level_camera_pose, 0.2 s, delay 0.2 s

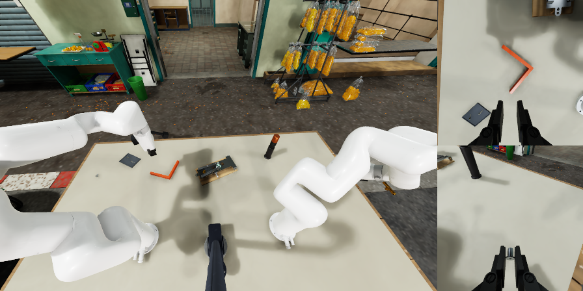R 706 740 456, -55 65 53, 70 2 71, 14. L -354 603 486, 0 100 0, 36 0 -93, 21. Camera 805, 0 76 65, 100 0 0
R676685364445565553570502571014 L412651371500600500536500407021

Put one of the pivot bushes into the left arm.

R656676358451576543572507569009
